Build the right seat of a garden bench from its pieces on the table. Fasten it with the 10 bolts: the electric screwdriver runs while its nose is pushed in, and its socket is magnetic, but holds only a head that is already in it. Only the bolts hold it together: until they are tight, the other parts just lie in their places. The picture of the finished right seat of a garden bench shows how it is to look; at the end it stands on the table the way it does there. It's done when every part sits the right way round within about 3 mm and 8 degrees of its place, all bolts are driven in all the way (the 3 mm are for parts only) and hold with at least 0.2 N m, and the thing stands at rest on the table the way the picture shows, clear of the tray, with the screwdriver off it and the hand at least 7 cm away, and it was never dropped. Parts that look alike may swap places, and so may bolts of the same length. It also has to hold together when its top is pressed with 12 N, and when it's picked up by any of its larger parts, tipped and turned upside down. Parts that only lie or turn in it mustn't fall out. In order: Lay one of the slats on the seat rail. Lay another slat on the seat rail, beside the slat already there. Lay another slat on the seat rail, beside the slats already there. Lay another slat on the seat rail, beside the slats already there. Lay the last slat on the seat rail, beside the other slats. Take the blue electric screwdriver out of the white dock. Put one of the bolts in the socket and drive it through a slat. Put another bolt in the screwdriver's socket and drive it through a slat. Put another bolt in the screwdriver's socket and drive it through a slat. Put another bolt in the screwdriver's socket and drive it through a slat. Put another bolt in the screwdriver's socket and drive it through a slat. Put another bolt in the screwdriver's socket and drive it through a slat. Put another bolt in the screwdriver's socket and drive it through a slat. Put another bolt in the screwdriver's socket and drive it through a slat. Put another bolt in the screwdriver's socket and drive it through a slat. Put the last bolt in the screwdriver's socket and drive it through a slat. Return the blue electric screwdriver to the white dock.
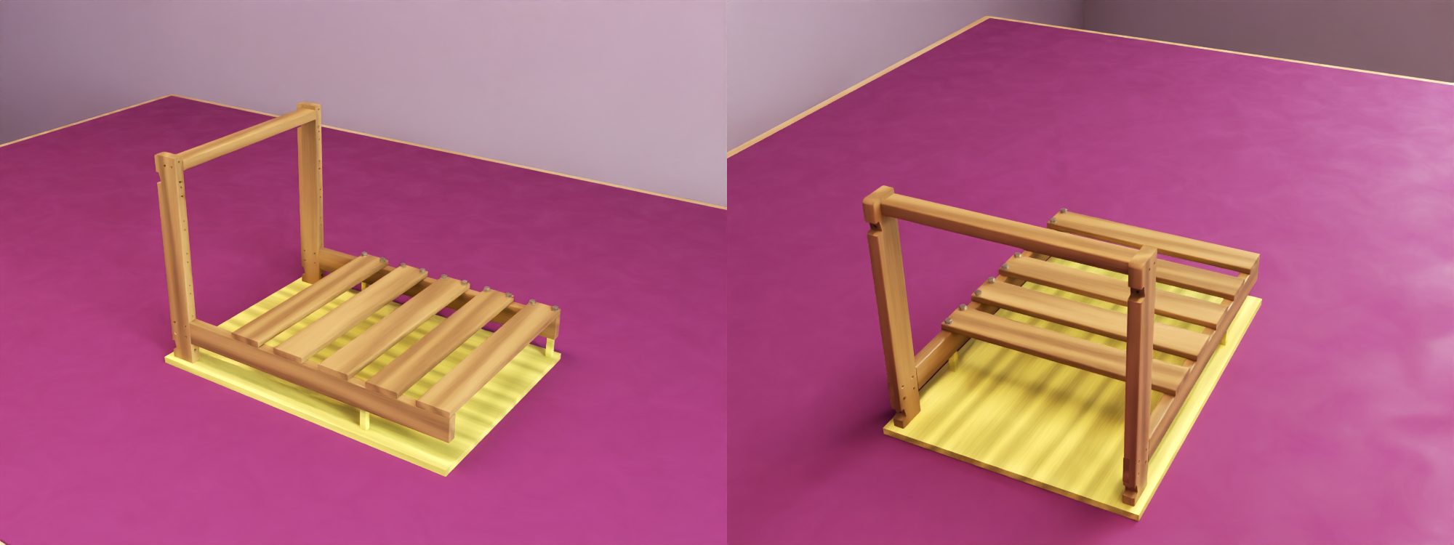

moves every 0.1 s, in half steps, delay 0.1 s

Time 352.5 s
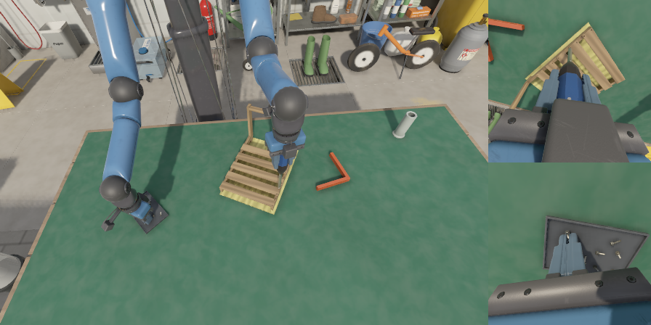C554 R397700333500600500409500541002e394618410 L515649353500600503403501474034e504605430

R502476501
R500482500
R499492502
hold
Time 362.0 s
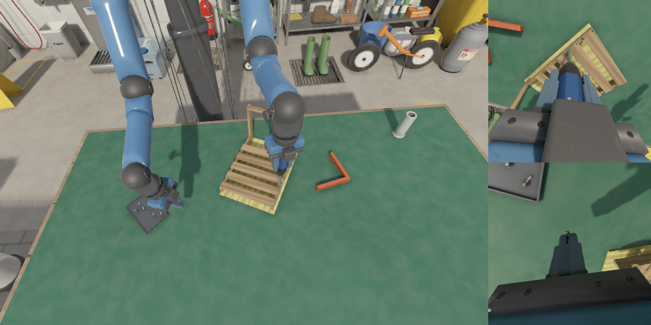C554 R430689342525597509531483594002e401621415 L515652353500600502403501474034e504605430

R537494508520558496500 L500510500
R539496509523556495500
R537496508523556495500
R537496508522556497500
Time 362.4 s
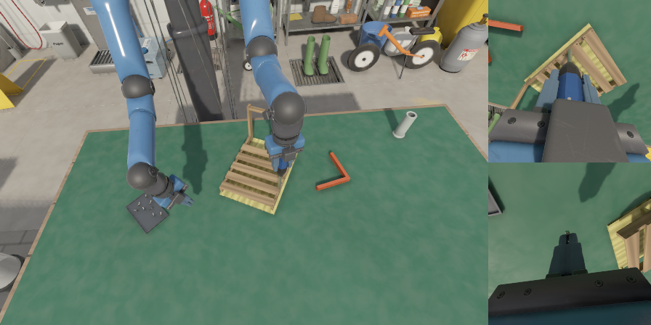C554 R438688344532594512566469568002e403620414 L515652353500600502403501474034e504605430

R537496508524556498500
R537496508527556496500
R539494509527556496500
R539494509528554499500 L500510500
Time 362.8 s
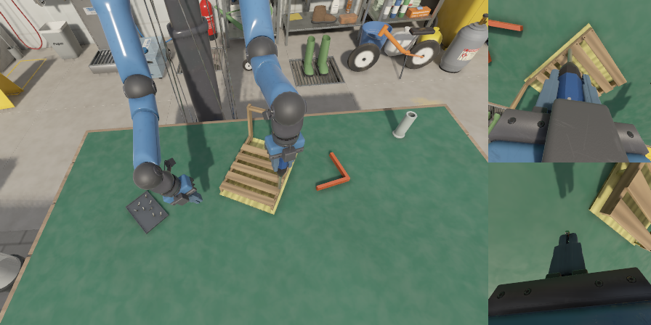C554 R446687346540591514587458527002e404620414 L515652353500600502403501474034e504605430

R539494511530554499500
R541494510530554499500 L499510502
R541494510530552498500
R539492509532552498500
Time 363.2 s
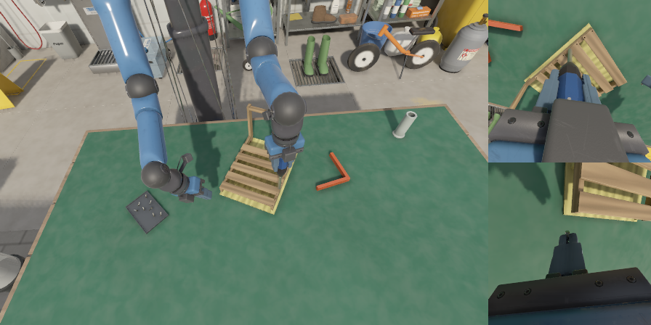C554 R455686349546587517588457481002e406620414 L515652353500600502403501474034e504605430

R541494510534552501500
R543496510534552501500
R545494511534550501500
R547494512536550500500
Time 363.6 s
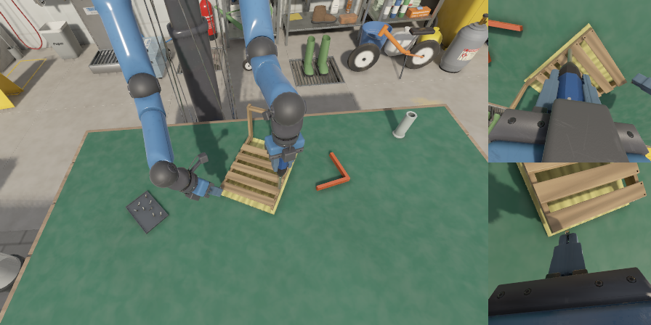C554 R464684351553583519572468438002e408619414 L515652353500600502403501474034e504605430

R551492511536548500500
R551492511537548502500 L500510500
R547494510533542503500
R540498507527534501500 L499510502
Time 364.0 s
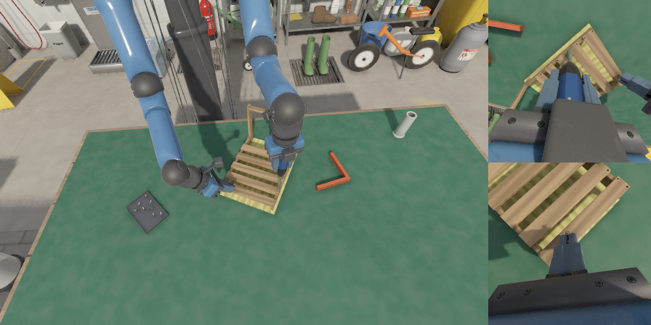C554 R475683354559578521544490411002e411618414 L515653353500600502403501474034e504605430

R526506505517520499500
R514512503506508500500
R506516502
R502516501
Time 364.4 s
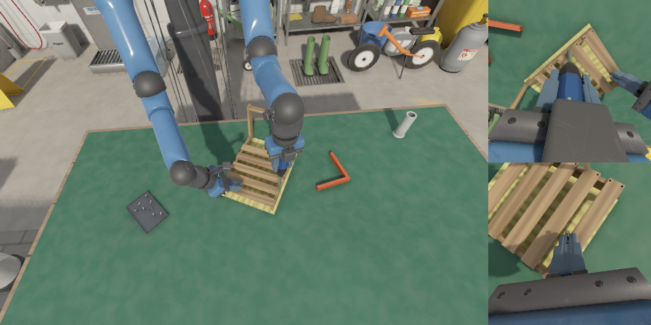C554 R481684355561576521532500405002e414617413 L515653354500600502403501474034e504606430

R500510500
R500504500
hold
hold
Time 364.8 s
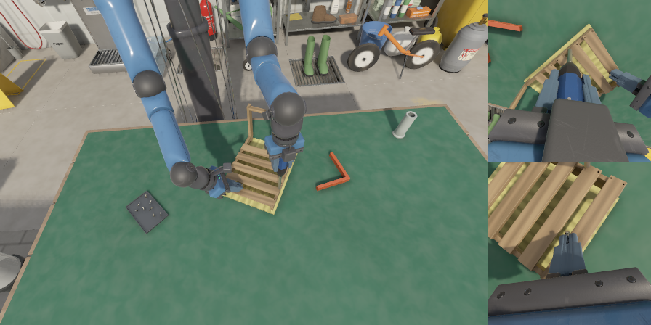C554 R481686355562576521532500405002e414617412 L515653354500600502403501474034e504606430

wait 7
L500506500
R498506499 L499502502
L499492502
L499478502
L500466500
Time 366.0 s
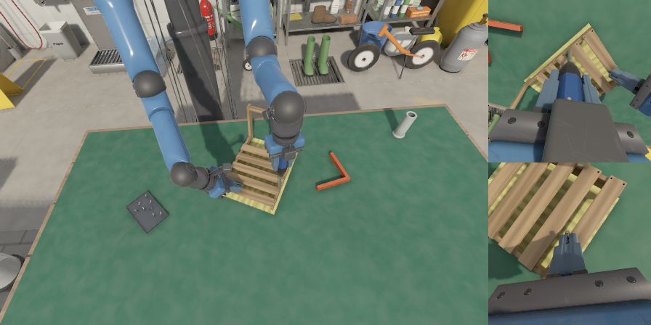C554 R481686355562576521532500405002e414617412 L515652354500600501403501474034e504606431

L500466500
R498504499 L497476501
R498496499 L496486501499500502500
R497488501 L487492506499500504500
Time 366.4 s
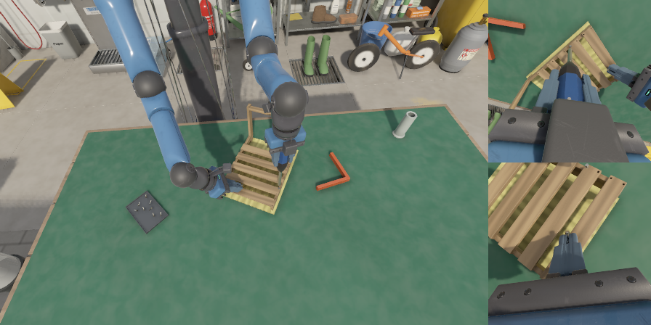C554 R481686355562576521532500405002e414617412 L515646354500600502403500474034e504605430

R492478504500500500500 L470496521497498509500
R480474510 L450500536494498519500
R458478524501500498500 L431504548490496530500
R440482533502500494500 L418508557487496538500
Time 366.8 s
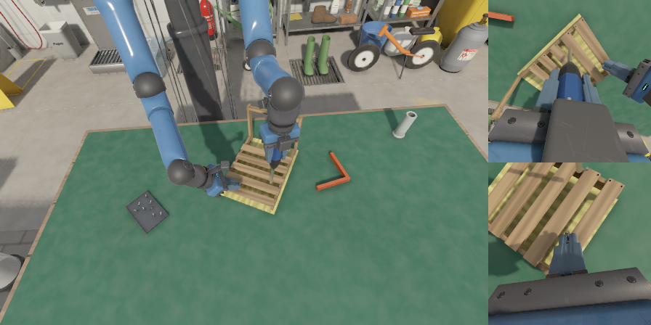C554 R479682355562576521532500405002e412619415 L508646358492600499404492474034e503610435

R425488542503500492500 L412510561487496544500
R418498544503500492500 L412512561486496548500
R420518545503500492500 L414514560487496546500
R426534543503498492500 L420516555488496542500
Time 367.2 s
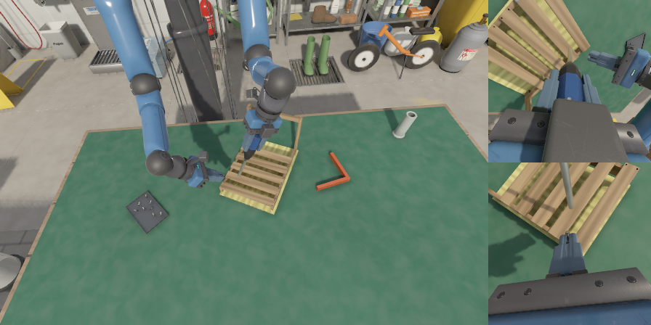C554 R463679364565573522532500405002e403627427 L490648370461592488412460473034e502622452

R435540537503498492500 L427518547491498533500
R445536530504500495500 L440520535494498523500
R461526521 L461518516497500514500
R477516511 L480514504
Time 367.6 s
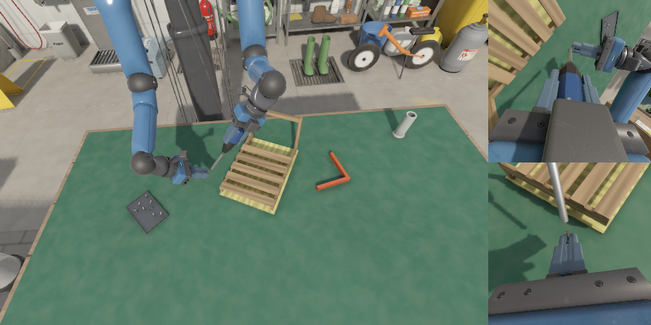C554 R449687372569569523532500405002e397630436 L474652380441578481426438475034e499629468

R491508503500500500500 L492506497
R497502501
hold
hold
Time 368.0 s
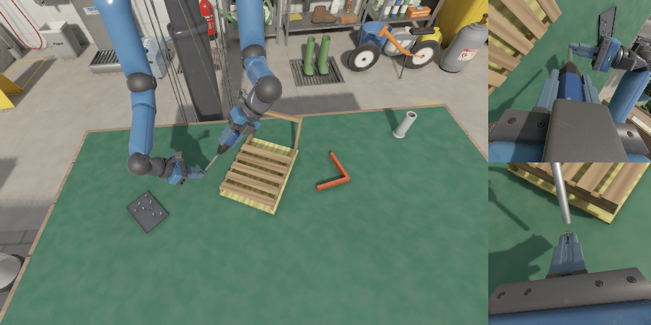C554 R445689373569568523532500405002e396630437 L471655381439577481427436476034e498630469

L499498502
hold
hold
hold
hold
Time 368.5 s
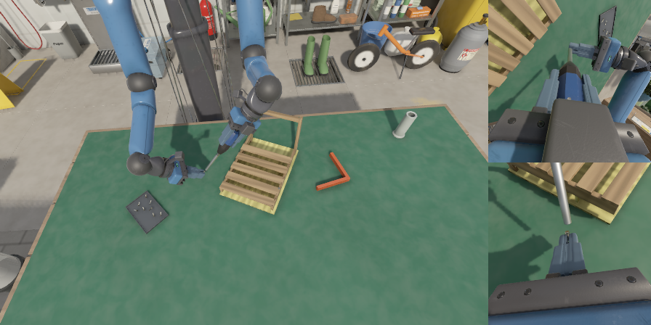C554 R445689373569568523532500405002e396630437 L471655381439577481427436476034e498630469

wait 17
L497502501
L492508504
L491508503
L493506502
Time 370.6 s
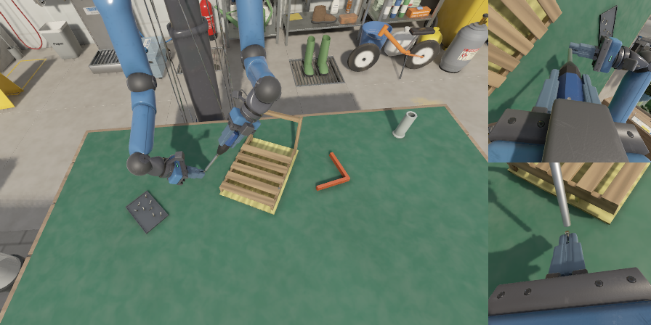C554 R445689373569568523532500405002e396630437 L470656381439577482427436476034e498630469

L495504503
hold
hold
hold
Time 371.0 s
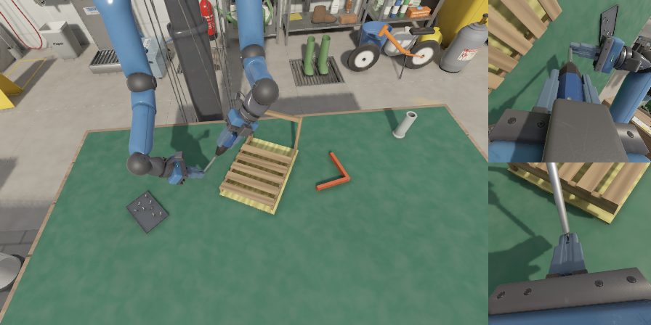C554 R445689373569568523532500405002e396630437 L469657381439577481427436476034e498630470

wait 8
L500498500
L498502499
L494504498
L492508499
R502496501 L490510499
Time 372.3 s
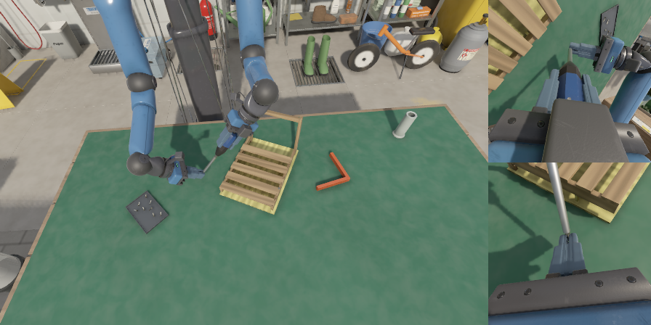C554 R445689373569569523532500405002e396630437 L469658381439577482427436476034e498630470

L490510499
hold
hold
L499498502
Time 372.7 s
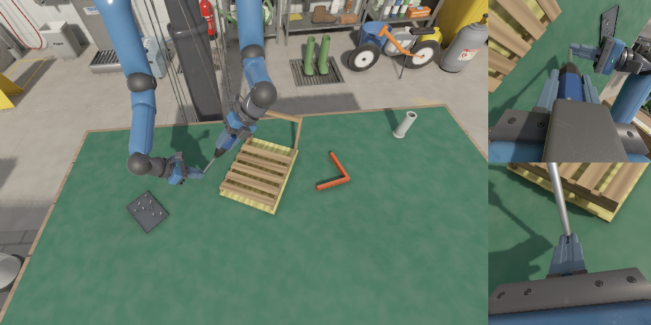C554 R445690373569569523532500405002e396630437 L468659380439577481427436475034e497630470

L505492504
hold
L501498503
hold
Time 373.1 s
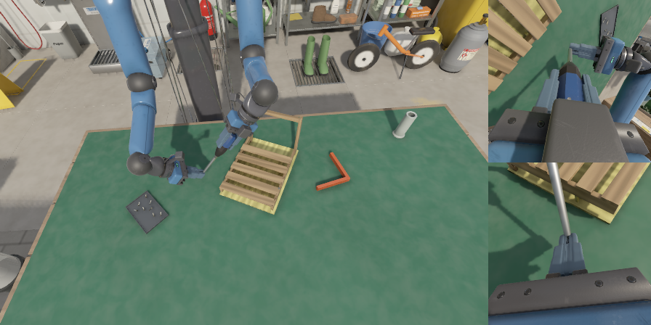C554 R445689373569569523532500405002e396630437 L469658381439577481427436476034e497630470

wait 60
R500498500500500500507
R500500500
hold
hold
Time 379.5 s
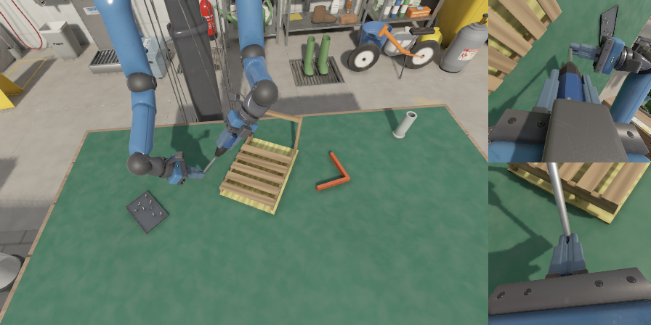C554 R446689373569569523532500405008e396630437 L469658381439577481427436476034e497630470

hold
R496496501
R490490499500500500503
R481486494501502503500 L505492497501500498500
R472486490506504508500 L511488491501500496500
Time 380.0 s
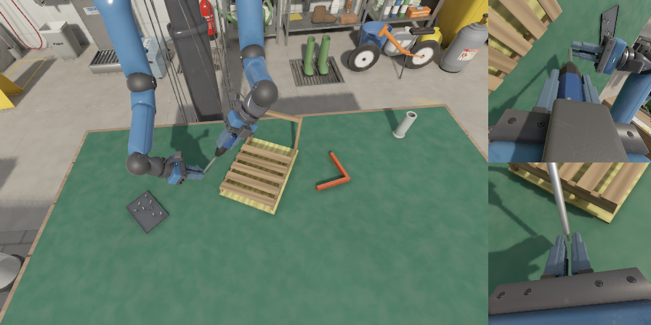C554 R444688373569569523532500405011e395630437 L469658381439577482427436476034e497630470

R457492483513510517500 L523478480501500492500
R443500476521518530500 L537468470503500486500
R438504471525524540500 L549458460505502479500
R439504469525528544500 L560452453508502471500
